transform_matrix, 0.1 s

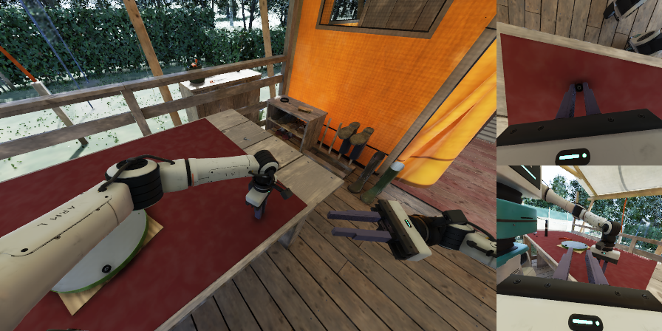R 367 -187 209, 0 100 0, 100 0 1, 32. L 492 -5 17, 0 1 -100, -88 47 0, 19. Base. Camera 152 8 590, 72 7 -69, 9 -100 0
right matrix: -0.005 1.000 -0.005 0.367 0.000 0.005 1.000 -0.187 1.000 0.005 0.000 0.209; gripper: 0.032
left matrix: -0.466 -0.885 -0.001 0.492 -0.885 0.466 0.007 -0.005 -0.005 0.004 -1.000 0.017; gripper: 0.019
base: 0.000 0.000 0.000

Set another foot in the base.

right matrix: -0.006 1.000 -0.004 0.367 -0.001 0.004 1.000 -0.187 1.000 0.006 0.001 0.209
left matrix: -0.465 -0.885 0.000 0.492 -0.885 0.465 0.006 -0.005 -0.005 0.002 -1.000 0.021; gripper: 0.013
